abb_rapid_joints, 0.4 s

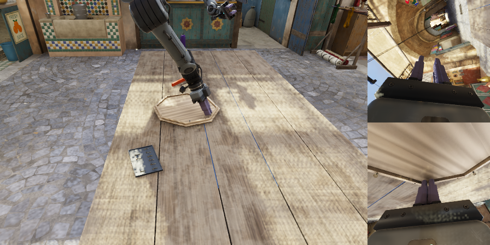R joints 48 63 -110 110 -6 -50 118, 353 -320 38, 44 -8 -89, 26 96 4, 6. L joints 74 70 -121 111 40 46 128, 426 166 411, 20 -96 21, 61 -4 -79, 27. Torso joints 533. Base. Camera 389 -1292 595, -13 83 -54, 99 16 1
T_ROB_R: MoveAbsJ [47.6,62.9,-110.3,110.0,-6.1,-49.6,118.3], vmax, fine, tool0;
T_ROB_R: g_MoveTo 6.1;
T_ROB_L: MoveAbsJ [74.3,70.4,-121.4,110.9,39.8,45.5,127.5], vmax, fine, tool0;
T_ROB_L: g_MoveTo 26.5;
Set_torso [533.1];
Set_base [0.0,0.0,0.0];

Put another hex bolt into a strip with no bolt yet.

T_ROB_R: MoveAbsJ [47.4,62.7,-110.3,109.7,-5.8,-49.4,118.1], vmax, fine, tool0;
T_ROB_R: g_MoveTo 0.0;
Set_base [0.1,-0.1,0.0];
